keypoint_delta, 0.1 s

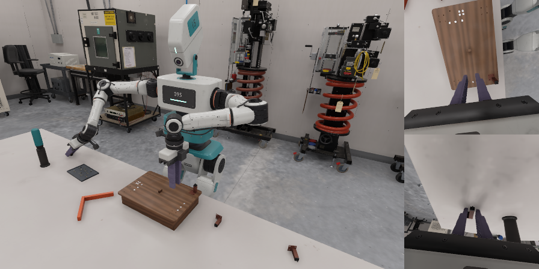R -782 670 1180, -69 69 22, -31 0 -95, 24. L -90 539 734, 0 100 0, 51 0 86, 23. Base. Camera 687, 1 40 92, 100 -4 0

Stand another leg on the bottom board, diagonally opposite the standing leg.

R500501500493500477507500522 B500500500
